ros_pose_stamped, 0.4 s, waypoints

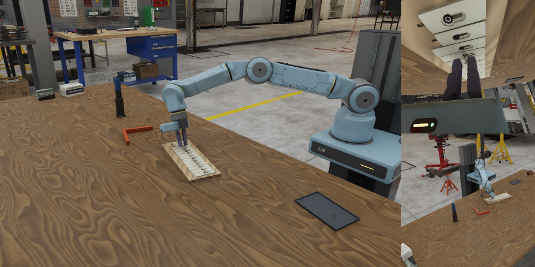R 632 -368 38, 7 38 -92, -96 27 4, 10. Base. Camera 1273 510 551, -58 -71 -40, -77 63 0
pose: {position: {x: 0.6315, y: -0.3684, z: 0.0382}, orientation: {x: -0.590, y: 0.782, z: 0.136, w: 0.144}}
gripper: {position: 0.0102}
base: {forward: 0.0000, left: 0.0000, turn_left: 0.000}

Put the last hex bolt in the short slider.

pose: {position: {x: 0.6288, y: -0.3478, z: 0.0650}, orientation: {x: -0.541, y: 0.822, z: 0.116, w: 0.132}}
base: {forward: 0.0000, left: -0.0001, turn_left: 0.000}
